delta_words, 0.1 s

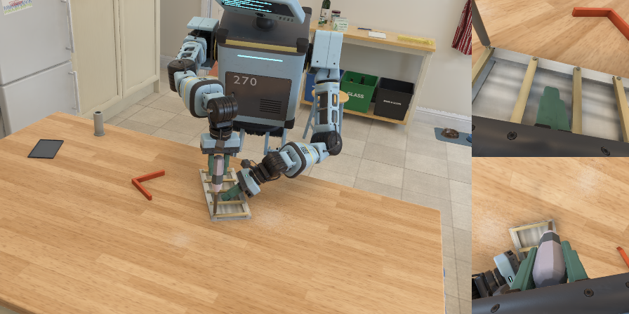R 3 713 1189, 0 100 0, -97 0 -23, 33. L 36 886 1301, -78 61 -16, -21 0 98, 0. Base. Camera 1665, 4 48 87, 100 -8 0

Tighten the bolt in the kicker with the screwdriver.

R right 0 tipaway 0 close 33 L right 1 down 5 away 1 tipright 1 B500500500
